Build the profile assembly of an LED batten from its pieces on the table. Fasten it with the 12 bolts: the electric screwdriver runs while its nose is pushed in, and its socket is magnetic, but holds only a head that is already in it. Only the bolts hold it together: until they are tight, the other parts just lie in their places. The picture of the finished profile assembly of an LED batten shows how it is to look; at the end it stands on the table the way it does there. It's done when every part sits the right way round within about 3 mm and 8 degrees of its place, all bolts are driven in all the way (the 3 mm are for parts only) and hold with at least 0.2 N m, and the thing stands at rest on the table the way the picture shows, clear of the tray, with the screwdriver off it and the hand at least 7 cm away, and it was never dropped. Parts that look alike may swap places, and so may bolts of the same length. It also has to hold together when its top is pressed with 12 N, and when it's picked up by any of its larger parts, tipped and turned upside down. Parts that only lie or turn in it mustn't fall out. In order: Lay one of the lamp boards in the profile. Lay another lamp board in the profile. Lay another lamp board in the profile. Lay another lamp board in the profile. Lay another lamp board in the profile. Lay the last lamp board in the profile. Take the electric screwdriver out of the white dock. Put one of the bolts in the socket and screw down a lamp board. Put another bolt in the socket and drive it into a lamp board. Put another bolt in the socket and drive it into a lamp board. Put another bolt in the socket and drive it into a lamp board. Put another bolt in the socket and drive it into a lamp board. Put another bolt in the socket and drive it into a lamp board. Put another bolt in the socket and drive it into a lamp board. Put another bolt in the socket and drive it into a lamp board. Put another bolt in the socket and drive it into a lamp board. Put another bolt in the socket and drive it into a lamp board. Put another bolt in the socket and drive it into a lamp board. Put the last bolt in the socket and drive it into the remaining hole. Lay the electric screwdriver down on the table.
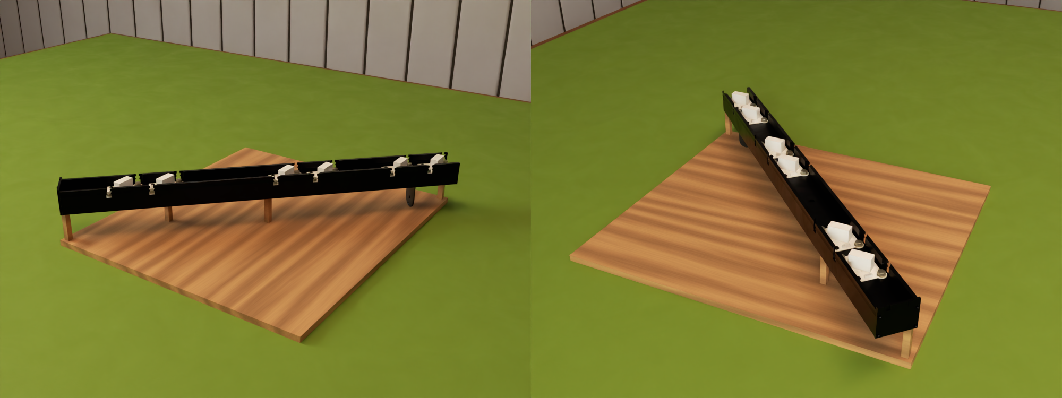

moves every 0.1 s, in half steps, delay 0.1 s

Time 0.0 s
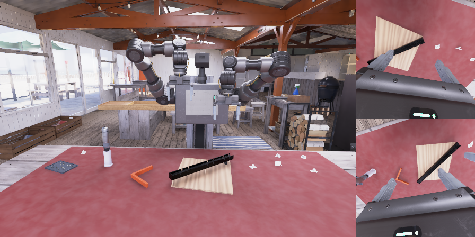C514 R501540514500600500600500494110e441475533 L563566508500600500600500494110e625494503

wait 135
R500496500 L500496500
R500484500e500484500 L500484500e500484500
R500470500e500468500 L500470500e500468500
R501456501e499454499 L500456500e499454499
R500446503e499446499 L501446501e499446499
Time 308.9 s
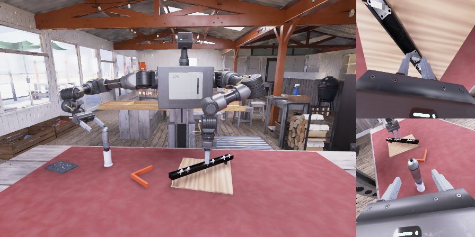C514 R386579511580548465460500408081e354529595 L537618485500600500521500598025e590520490

hold
hold
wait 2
L500500500500500500503
hold
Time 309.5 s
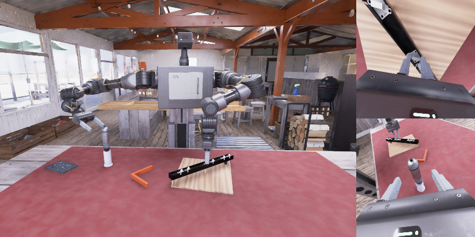C514 R386579511580548465460500408081e354529595 L537618485501600500521500598025e589520490

hold
L500500500500500500497
L500500500
R504502499500500500492
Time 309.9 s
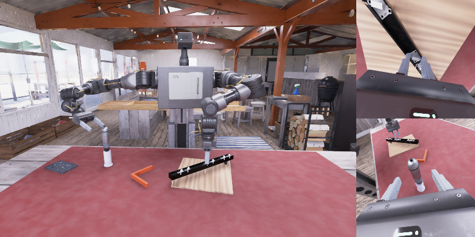C514 R386579511580548465460500408081e354529595 L536618485501600500521500598025e589520490

R516510497
R531518493500500500481
R543526488
R549530485500502500492
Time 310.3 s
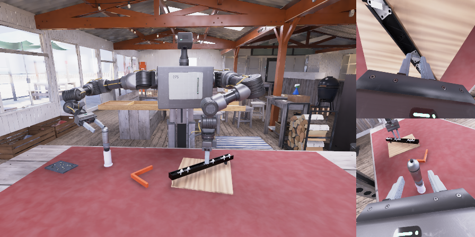C514 R393583509580548465460500408055e354531595 L536618485501600500521500598025e589520490

R545528484 L500500500500500500503
R538522485500500500496e503524492
R529516487
R520510493 L500500500500500500497
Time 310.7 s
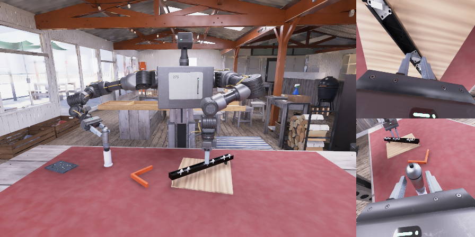C514 R400587506580548465460500408050e355535593 L536618485501600500521500598028e589520490

R510506496
hold
hold
R500498500500500500460
R500498500500500500460
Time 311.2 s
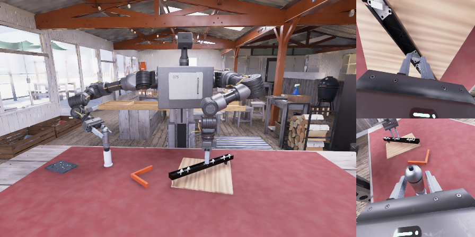C514 R401588505580548465460500408050e355536592 L536618485501600500521500598025e589520490

R500500500500500500460
R501500501500500500460 L503500500500500500503
R501500501500500500490 L503500500500500500503
R500500500500500500490 L500500500500500500503
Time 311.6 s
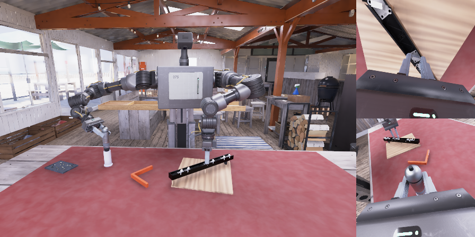C514 R401587505580548465460500408035e355535592 L537618486501600500521499598028e589520490

R500500500500500500490 L499500499499500501497
hold
L500500500500500500500
hold
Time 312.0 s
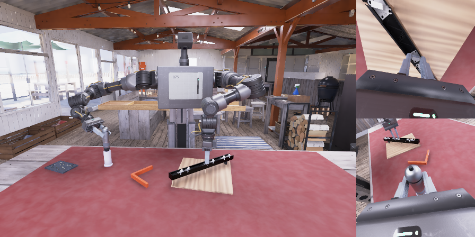C514 R401587505580548465460500408035e355535592 L536618485500600500521500598025e590520490

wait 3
L500500500500500500503
L500500500500500500503
L500500500500500500503
L501500499500500500497
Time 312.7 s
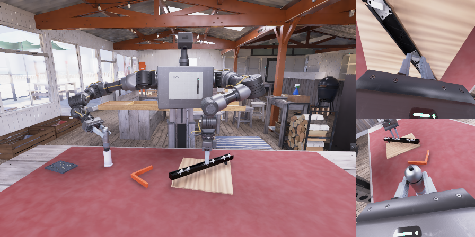C514 R401587506580548465460500408035e355535592 L536618485500600500521500598027e589520490

hold
hold
hold
hold
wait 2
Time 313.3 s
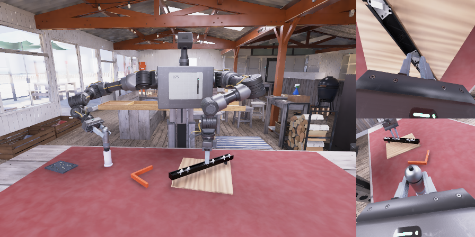C514 R401587505580548465460500408035e355535592 L537618485500600500521500598023e590520490

hold
hold
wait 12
R501492501 L500498500
R501472501 L500490500
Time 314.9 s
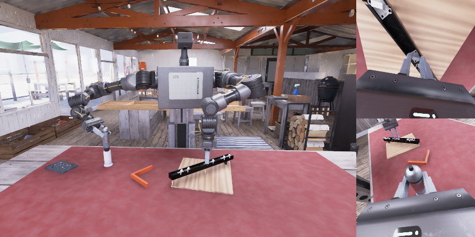C514 R401587505580548465460500408035e355536592 L537618485501600500521500598023e590520490

R501442501 L500482500
R501414501e501490513 L503476500
R503396500 L504470502
R507390499499500499500 L507466502
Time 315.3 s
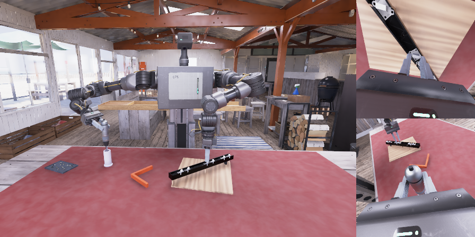C514 R401573506580549465460500409035e355533595 L537614485501600500521500598023e590517490

R520390493e498494491 L507462502500498506505
R542404481499498499500 L508462503499494514500
R567424469499496499500 L511462503497488524510
R590460462500494500500 L515466502497486527500
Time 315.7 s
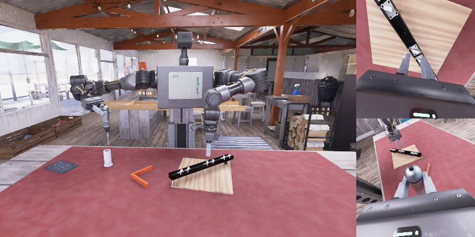C514 R408554502581548466461500408035e354532590 L538606486492600499517502599033e599513492

R603482456499494499500e486494434 L518466502499486528506
R604498457499494499500 L517464504499488528500
R603506458499494499500 L515464505499486528505
R603508458500494500500 L515464505496486528500
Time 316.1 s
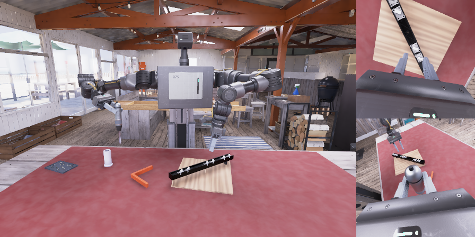C514 R431553493582548470466500406035e351528576 L542598486471596495505506600044e617513499

R604508457500494500500 L518464505497486530505
R604508457500496500500 L520466504499488528500
R606510456500496500500 L518464502499486528505
R607510457500494500500 L518464502499486528500
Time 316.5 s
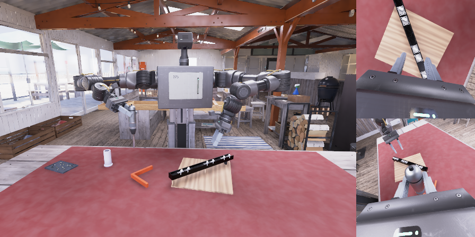C514 R449555485583548473469500405035e351517553 L545592487456589491496508600054e633515509

R605510461 L518462502497486527505
R609510469500496500500e549452366 L520462504497486527500
R610510479500494500500 L518462505497488530505
R612508487497494500500e570466377 L520460504497488530500
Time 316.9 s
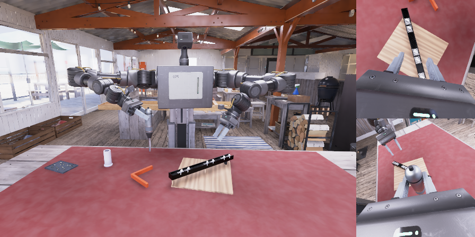C514 R471557478584549476473500404035e360508526 L548584487441579484485508599064e646518522

R614508494497494500500 L520462504499486528505
R615508501500494500500 L521460502499486528500
R614508504500494500500 L518460502497488527505e542506567
R612510507500496500500 L520462501497488527500
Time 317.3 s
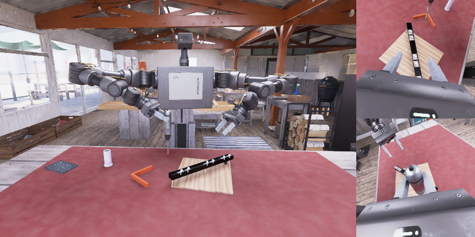C514 R494559478585549480477500403035e377504503 L553576488429567477474505597074e655521535

R610508508499496499500 L518462502497488527504
R611512510500494500500e612502421 L517470504499488525500
R614510507500494500500 L510474502498490521500
R614510507500494500500e621500437 L502482496498492518500
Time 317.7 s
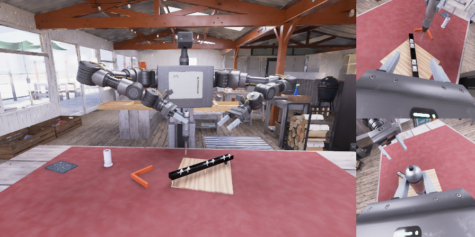C514 R517561479586549483481500402035e398504486 L556570488421554471466502594078e661523546

R607508505499496499500 L495490494498494513500
R599508505499496499500 L486500494
R582506504499496499500e591502472 L482506495500498503505
R562504503 L483508494
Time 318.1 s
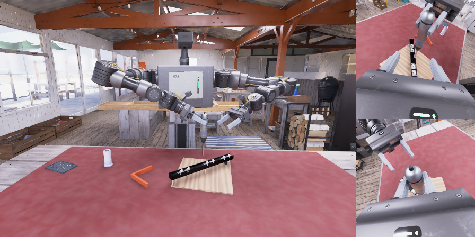C514 R537563481586548486484500401035e419505478 L554569487419549468463500593078e660525546

R542502502499498501500 L489506497
R520502501 L494502500500500500497
hold
hold
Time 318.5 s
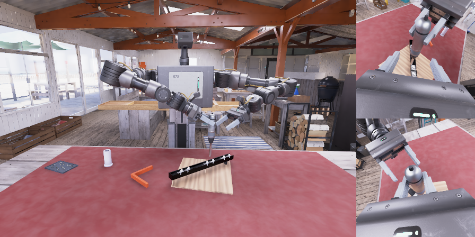C514 R543564481586549487485500401035e426504476 L552570486419548468463500593080e660526545

hold
hold
hold
hold
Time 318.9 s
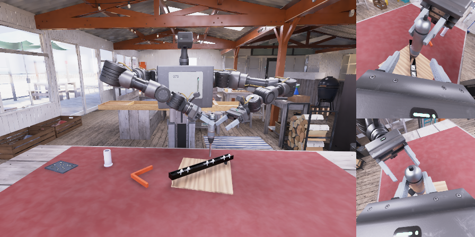C514 R542564481586549487485500401035e426504476 L552570486419548468463500593080e660526545

hold
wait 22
L497502500500500500494
L485508495
L471516489500500500483
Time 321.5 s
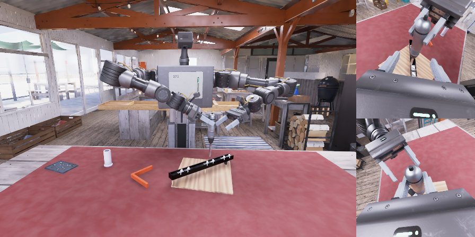C514 R542564481586549487485500401035e426504476 L551571486419548468463500593074e659526544

L457524482
L450528481500500500491e470522449
L450528481
L455524484499500501496
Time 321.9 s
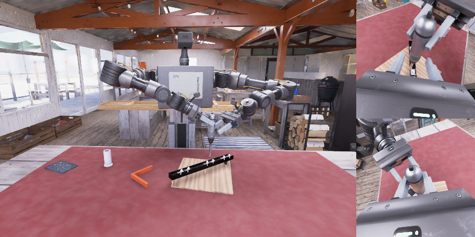C514 R542564481586549487485500401035e426505476 L542576482418548468463500593054e653531534

R500496503 L467518487
L478512493
L489506497
hold
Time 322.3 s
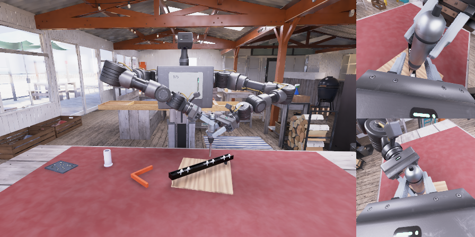C514 R542564481586549487485500401035e426504476 L537579480418548468464500593050e650534530

hold
L500500500500498500460
L500500500500500500460
L499500501500500500460
L500498500500500500462
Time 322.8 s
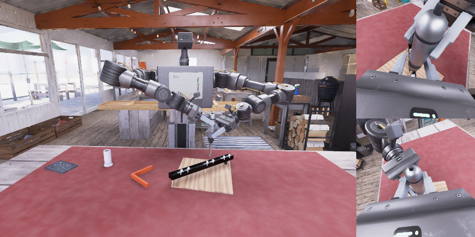C514 R542564481586549487485499401035e426504476 L537579480418548468463500593036e650534530

L500498500
hold
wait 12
R499500501500500500525
hold
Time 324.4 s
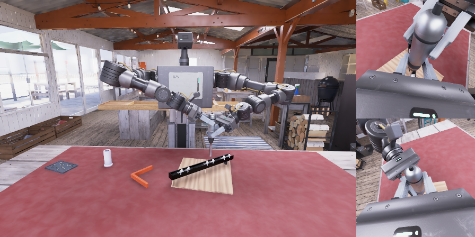C514 R542564481586549487485499401035e425504476 L537579480418548468463500593036e650534530

hold
hold
R500500500500500500506
R487492504
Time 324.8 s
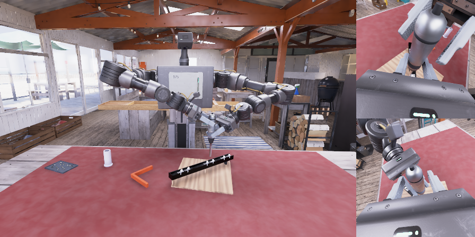C514 R542564481586549487485499401066e425505476 L537579480418548468463500593036e649534529

R470482506500500500509
R450472507
R437466508500500500505
R440468508
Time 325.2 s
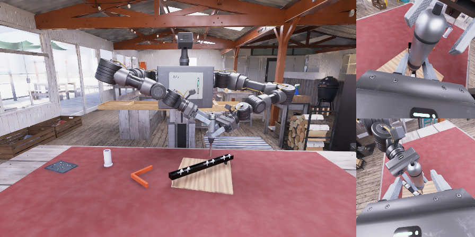C514 R534559482586549487485499401080e416501479 L537579480418548468463500593036e649534529

R454474506
R474484504
hold
R499500501
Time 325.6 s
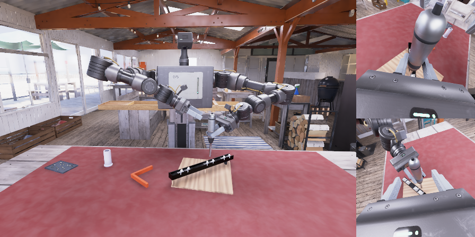C514 R527556483586549487485500401080e409499482 L537579480418548468463500593036e649534529

hold
hold
hold
hold
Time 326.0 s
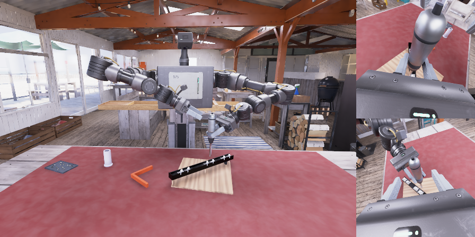C514 R527556483586549487485500401080e409499482 L537579480418548468463500593036e649534529

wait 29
R489502502506504500500e491494505
R467508503515508502500
R440516506525514504505
R416526509536522507500
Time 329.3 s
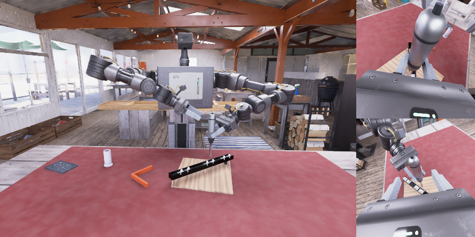C514 R523557483585551487482506402080e404498485 L537579480418548468463500593036e650534529

R399532511543528509504e426490543
R392534512546530512500
R392534512546532512500
R390536510546534512500
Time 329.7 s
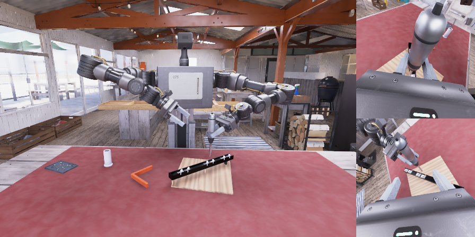C514 R504563485579560487462532413084e388497495 L537579480418548468463500593036e650534529

R389536509546536512504
R391536507545536511500e424520568
R389536509543538512505e426528573
R388536510542540513500
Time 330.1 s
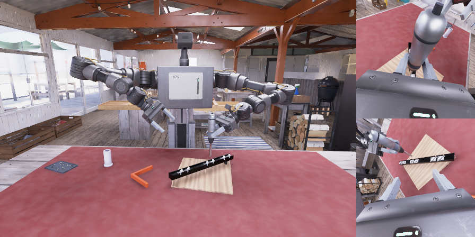C514 R482570487572569489441552439089e372501509 L537579480418548468463500593036e650534529

R389534509540540515500
R388536510540542515500
R388536510539544513504e451532577
R386536509536544513500
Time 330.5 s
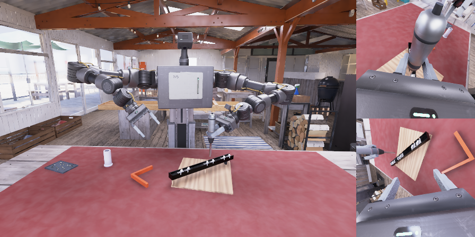C514 R459577489563577490423559474093e361506524 L537579480418548468463500593036e649534529

R386536509536546513500
R388538507535546514500
R386536509533548516503
R385534507530548516500
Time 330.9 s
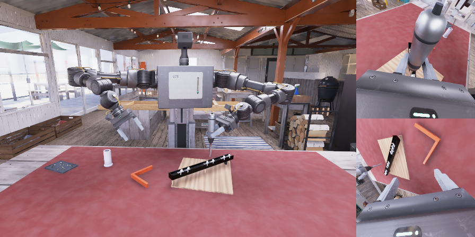C514 R437584491553584492417554514096e355511538 L537579480418548468463500593036e649534529

R385534507530548516500
R383534508529550514500
R385534510528550516504
R386534509526552517500
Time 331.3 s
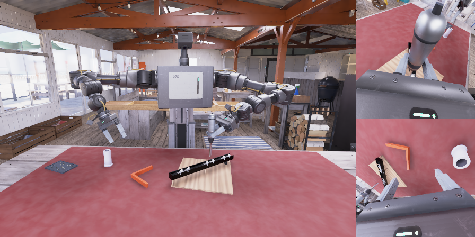C514 R414591493543590494424540551100e352516549 L537579480418548468463500593036e649534529

R388532507523552517500 L501498501
R386532506522552518500
R385534507520552517503
R386534509519554518500
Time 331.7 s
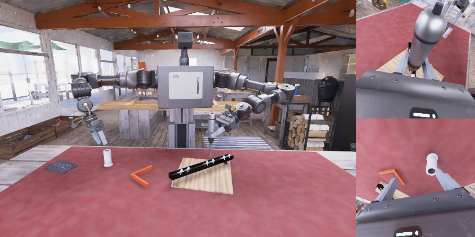C514 R392597495531595496445522580103e351518554 L537579480418548468463500593036e650534530

R385534507516556518500
R388532507515554516500
R385534507513554518504
R385534507512554519500
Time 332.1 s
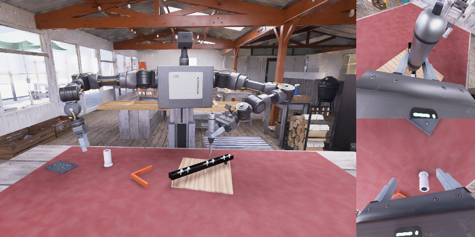C514 R370604497520598498477507597107e350518556 L537579480418548468463500593036e650534530

R385534507510556520500
R383532508509556519500
R391530507506552519503
R401528506505548517500
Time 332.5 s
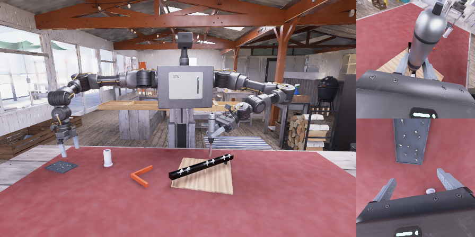C514 R347611499508600500515499599110e351518554 L537579480418548468463500593036e650534530

R426528505502538514500
R457532501501520507500
R482528501501508504500
R494516500500502503500
